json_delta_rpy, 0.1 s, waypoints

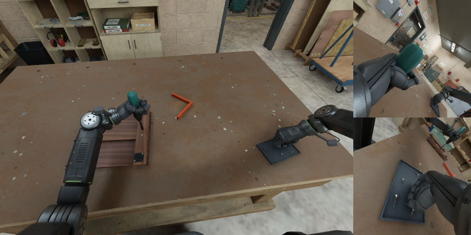R 424 -491 0, 0 0 -100, 9 100 0, 0, tips 15 31 90, 16 48 91, 6 37 62, -8 34 55, -18 33 49. L 553 38 184, -26 -96 0, -96 26 -9, 0, tips 13 -38 97, 18 -20 92, 6 -34 63, -8 -32 62, -19 -31 61. Base. Camera 128 -12 598, 65 -8 -76, -12 -99 0

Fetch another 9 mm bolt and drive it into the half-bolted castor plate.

{"right": {"position": {"x": 0.4, "y": 0.2, "z": -1.5}, "rotation": {"roll": 0.2, "pitch": 0.0, "yaw": -0.2}, "thumb": {"thumb_x": 0.5, "thumb_y": 4.0, "thumb_z": -2.0}, "index": {"index_x": 0.5, "index_y": -4.6, "index_z": -1.5}, "middle": {"middle_x": 0.0, "middle_y": 0.0, "middle_z": -2.1}, "ring": {"ring_x": 0.0, "ring_y": 0.0, "ring_z": -2.1}, "little": {"little_x": 0.5, "little_y": 0.0, "little_z": -1.6}}, "left": {"position": {"x": 0.4, "y": -0.3, "z": -5.4}, "rotation": {"roll": -0.9, "pitch": 1.2, "yaw": -0.1}, "thumb": {"thumb_x": 8.8, "thumb_y": -15.2, "thumb_z": -7.0}, "index": {"index_x": 3.9, "index_y": 17.1, "index_z": -18.5}, "middle": {"middle_x": 0.0, "middle_y": -0.6, "middle_z": -4.0}, "ring": {"ring_x": -0.4, "ring_y": -1.5, "ring_z": -7.2}, "little": {"little_x": 0.7, "little_y": -2.0, "little_z": -10.6}}, "base": {"forward": 0.1, "left": 0.8, "turn_left": 0.0}}
